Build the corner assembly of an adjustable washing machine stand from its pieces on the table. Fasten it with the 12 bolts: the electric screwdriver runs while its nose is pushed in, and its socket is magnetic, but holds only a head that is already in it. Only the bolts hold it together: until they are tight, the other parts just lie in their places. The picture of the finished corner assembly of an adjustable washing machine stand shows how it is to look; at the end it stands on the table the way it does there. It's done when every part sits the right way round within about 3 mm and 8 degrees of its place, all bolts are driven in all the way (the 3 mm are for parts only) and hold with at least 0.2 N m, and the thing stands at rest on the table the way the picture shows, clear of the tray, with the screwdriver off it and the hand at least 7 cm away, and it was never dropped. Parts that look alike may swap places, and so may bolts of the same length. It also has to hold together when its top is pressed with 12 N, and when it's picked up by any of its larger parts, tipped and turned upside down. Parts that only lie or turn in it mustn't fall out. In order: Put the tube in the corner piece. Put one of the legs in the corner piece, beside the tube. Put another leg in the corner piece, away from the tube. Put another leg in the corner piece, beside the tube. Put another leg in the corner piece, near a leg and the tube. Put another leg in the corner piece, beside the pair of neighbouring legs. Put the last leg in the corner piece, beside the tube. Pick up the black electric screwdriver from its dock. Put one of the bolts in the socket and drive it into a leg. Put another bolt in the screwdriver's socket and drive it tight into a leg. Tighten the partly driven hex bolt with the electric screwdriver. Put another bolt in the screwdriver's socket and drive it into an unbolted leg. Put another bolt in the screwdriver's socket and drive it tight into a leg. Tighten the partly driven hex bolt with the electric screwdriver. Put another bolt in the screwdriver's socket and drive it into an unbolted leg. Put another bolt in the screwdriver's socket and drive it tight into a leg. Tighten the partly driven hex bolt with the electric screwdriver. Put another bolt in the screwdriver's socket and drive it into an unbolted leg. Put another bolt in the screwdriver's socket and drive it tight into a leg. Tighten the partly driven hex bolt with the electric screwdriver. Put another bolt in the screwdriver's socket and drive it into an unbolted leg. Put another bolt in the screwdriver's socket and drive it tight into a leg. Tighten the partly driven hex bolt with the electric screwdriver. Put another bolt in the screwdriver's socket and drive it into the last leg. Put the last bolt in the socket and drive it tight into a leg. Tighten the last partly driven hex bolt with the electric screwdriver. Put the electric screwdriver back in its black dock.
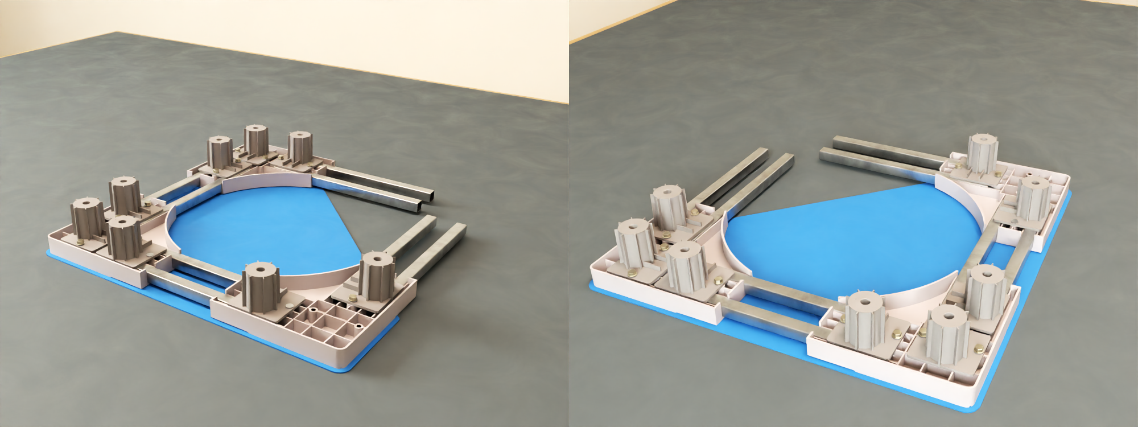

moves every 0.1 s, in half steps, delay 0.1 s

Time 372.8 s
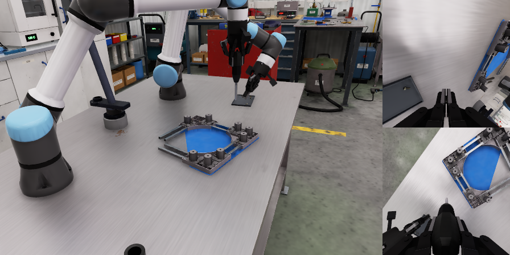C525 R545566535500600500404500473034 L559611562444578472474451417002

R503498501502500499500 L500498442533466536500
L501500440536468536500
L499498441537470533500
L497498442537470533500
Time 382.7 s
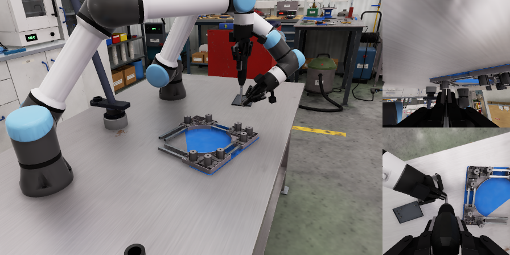C525 R549569536500600501438501422034 L552610537422558478527500404002

R500498500 L500502500500500500509
R500496500
hold
hold
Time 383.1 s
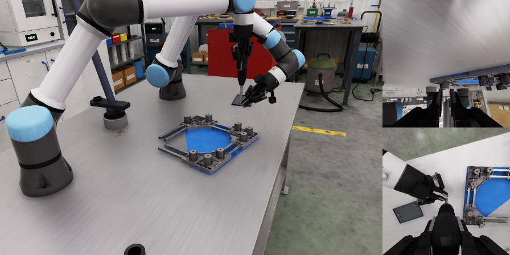C525 R549569536500600501438501422034 L552610537422558478527500404015

hold
hold
hold
hold
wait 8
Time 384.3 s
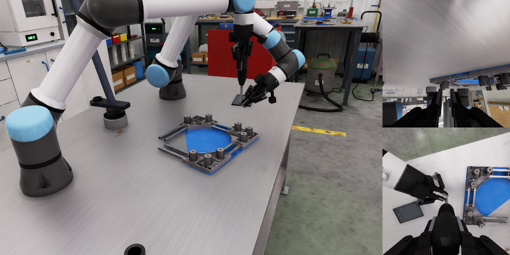C525 R549569536500600501438501422034 L552610537422558478527500404015

hold
hold
hold
hold
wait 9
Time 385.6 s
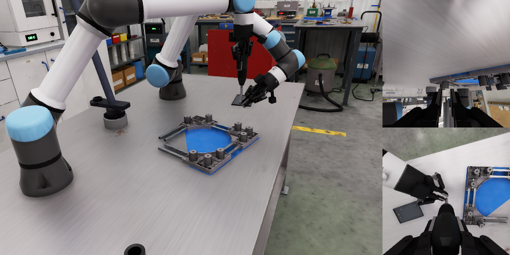C525 R549569536500600501438501422034 L552610537422558478527500404015

hold
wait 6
R499494498 L503498501
R497482495 L512488504
R494472487 L526480509502500499500
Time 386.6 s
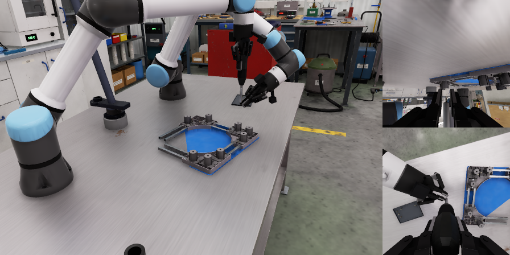C525 R548569536500600501438501422034 L553610537422558478527500404015

R485476459500502500500 L532478522512496497500
R474490428 L532482537523490494503
R467500407500504500500 L521494553534482489503
R463506402 L509506564543476486495
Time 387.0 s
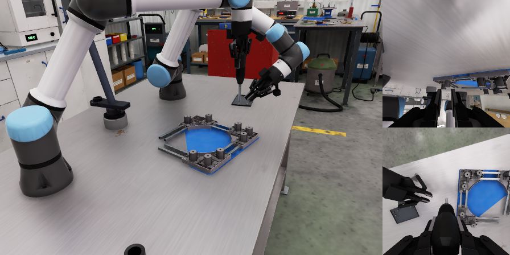C525 R543566523500600502436502423034 L560606545426564481535513407018

R464508399498504501500 L503510570548472482500
R463510402498504501500 L502510571548472482494
R462510400498504501500 L502512571547470481500
R461508398498504501500 L502514568546468479500
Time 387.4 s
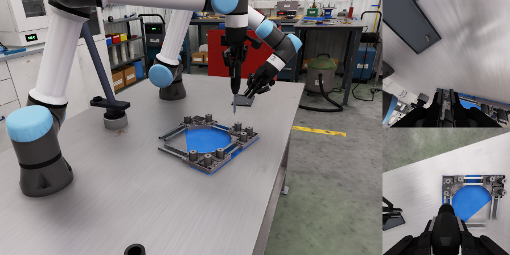C525 R536568503500600502434501424034 L560608559436576490554535424012

R461508398500504500500 L503512570545466477500
R462506400500504500500 L504510572543466474500
R463506397498504501500 L503508573542466472500
R462504400498504501500 L503508573540464473503
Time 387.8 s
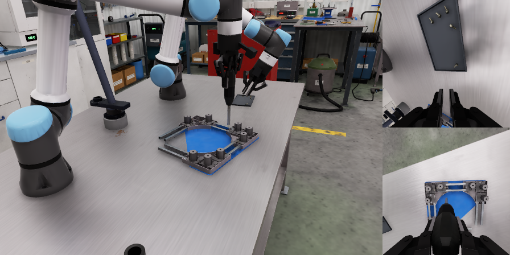C525 R527570478500600502432502427034 L561610576453588503580544459012

R465510411498504501500 L503510573537464473500
R472516422 L503510573536462471496
R483526449498502501500 L502510571534462468500
R491532472 L502512568533462466500
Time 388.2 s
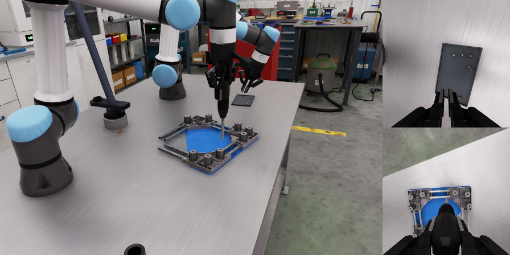C525 R521575461500600502430502428034 L562613592469594515595532495008

R497536488 L502512568530462466500
R498532494 L502510568528462467500
R499518498 L503514558523466470500
L503522544517474474500
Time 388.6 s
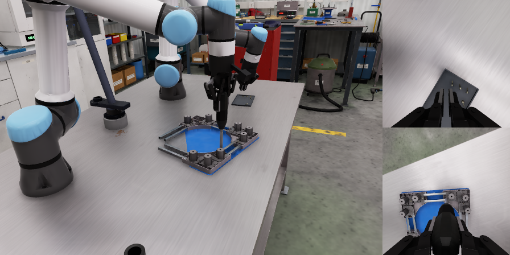C525 R520581459500600501430501428034 L562615605483595526597510524008

L501528526509486484500
L499528510504494492500
L499520503
hold
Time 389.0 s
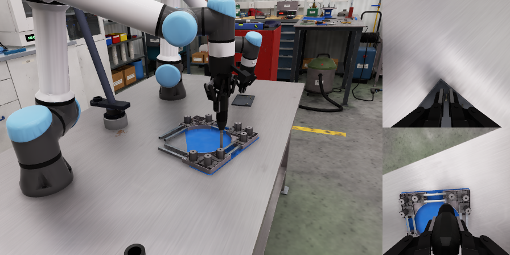C525 R520581459500600501430501428034 L563620610490595530594499534008

hold
R500498500
hold
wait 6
R500498500
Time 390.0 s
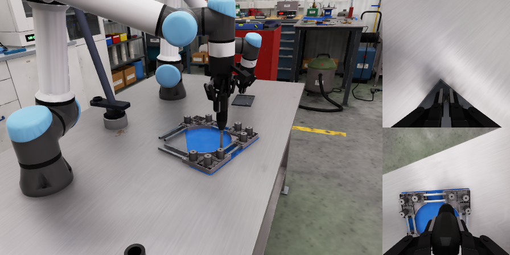C525 R520581459500600501430501428034 L563621610490595530594499534008

R501502497
R501504497
R501506497
R499504498
R500504500
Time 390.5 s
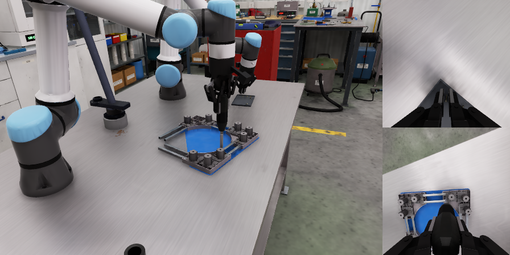C525 R521583459500600501430501428034 L563621610490595530594499534008

hold
R500498500
hold
hold
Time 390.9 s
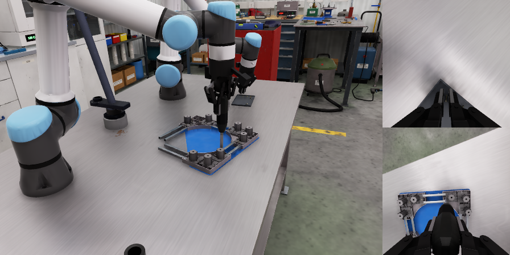C525 R521583459500600501430501428034 L563621610490595530594499534008

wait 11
R501498497
hold
R500500500
hold
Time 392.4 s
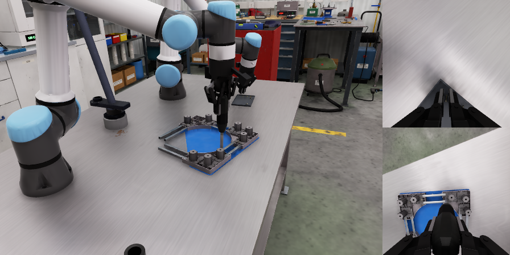C525 R521583459500600501430501428034 L563621610490595530594499534008

R501500502
R500500500
R500502500
hold
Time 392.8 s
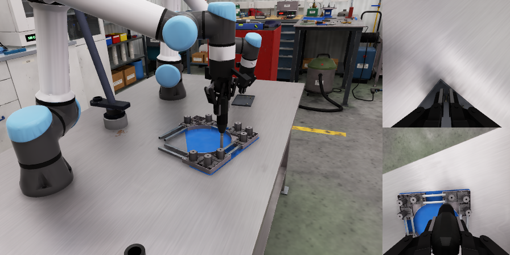C525 R521584459500600501430501428034 L563621610490595530594499534008

R500502500
R500502500
R500502500
R500498500
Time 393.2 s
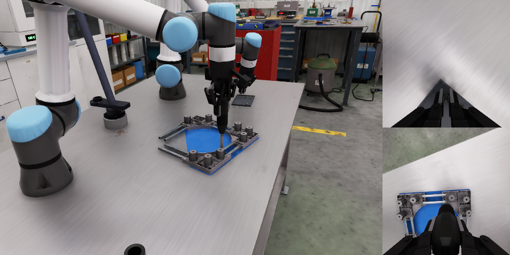C525 R521584459500600501430501428034 L563621610490595530594499534008

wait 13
R500496500
hold
hold
hold
hold
R501500502
R501502502
R500502500
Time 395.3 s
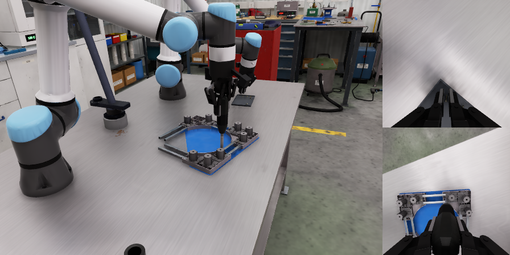C525 R521584459500600501430501428034 L563621610490595530594499534008

hold
hold
hold
hold
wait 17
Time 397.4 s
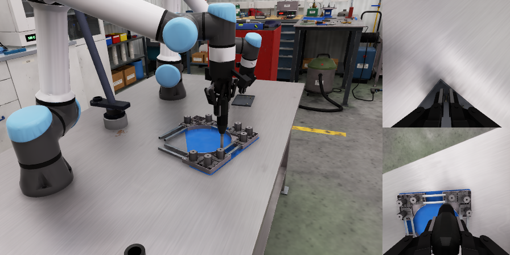C525 R521584459500600502430501428034 L563621610490595530594499534008

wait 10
L502504499503508501500
R500502500 L503510498508520502500
R500504500 L503512498509524503500
R500508500 L502512499508520502500
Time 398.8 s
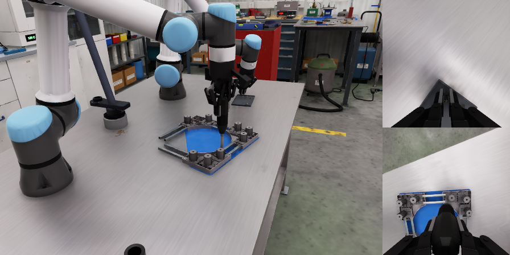C525 R521585459500600502430501428034 L563622610492594534597499525008

R499508498 L501514497506514501500
L502512499
R500506500 L500508500
L500508500500500500497
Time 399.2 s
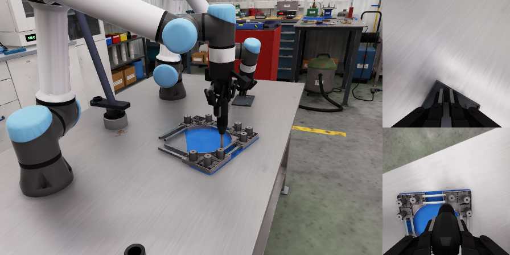C525 R521585459500600502430501428034 L563624609494592538599499517009

hold
L501508502499500498503
R499506498 L501508502499500498495
L498508501
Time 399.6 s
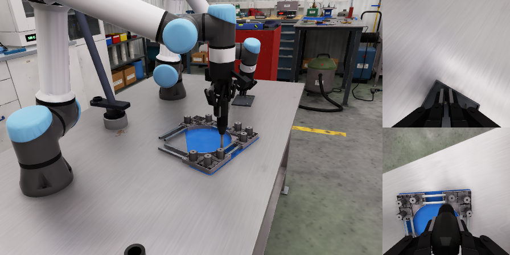C525 R521585459500600502430501428034 L563624609495592538599499516008

hold
hold
hold
hold
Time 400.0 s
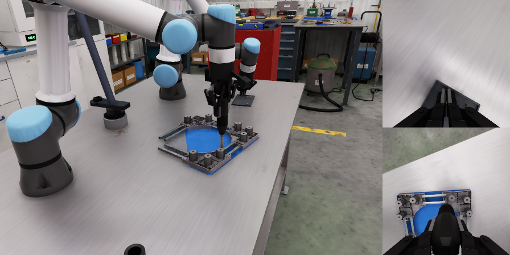C525 R521585459500600502430502428034 L563624609495592538599499516002

L500504500
L500494500
L500482500
R500502500 L500482500
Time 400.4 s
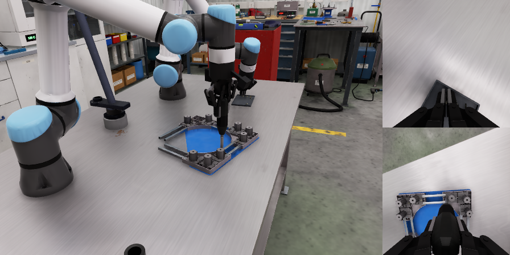C525 R521585459500600502430502428034 L563623609495592538599499516002

R499498498
hold
hold
hold
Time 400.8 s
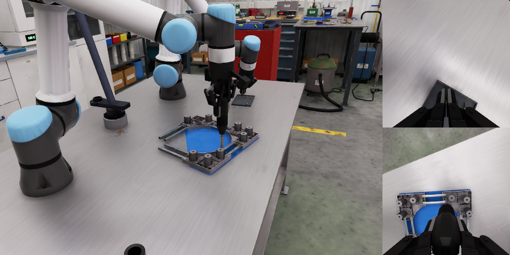C525 R521585459500600502430502428034 L563621609495592538599499517002

hold
hold
hold
hold
hold
R500502500
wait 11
R500500500 L500498500
R500486500 L500488500
R499468503 L499474498499502503500
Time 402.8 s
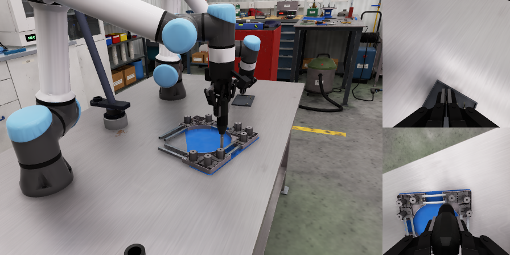C525 R521585459500600502430502428034 L563621609495592538599499517002

R503446512498502501500 L497466485497508509500
R511438527500506500500 L496466469491514518500
R514448550500510500500 L497476452483522528500
R518464574500516500500 L496488436476530535500
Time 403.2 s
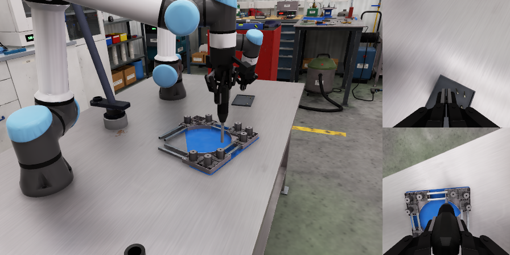C525 R522573465500600501427501432034 L563614603488594533599511505002

R522478591500518500500 L493498428472534538500
R525484599500520500500 L493498425469536537500
R526488600502520499500 L494498427467534537500
R528490599502520499500 L493496428464534536500
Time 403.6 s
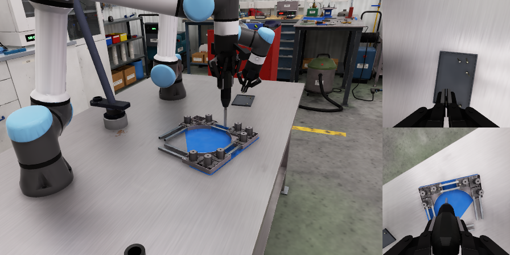C525 R527570483500600500419500442034 L561613589472594521592533478002

R530488600502520499500 L494496430463534534500
R528488599502520499500 L497496430462532533500
R528488599502520499500 L496496428461532531500
R529488601500520500500 L492496423457532529500
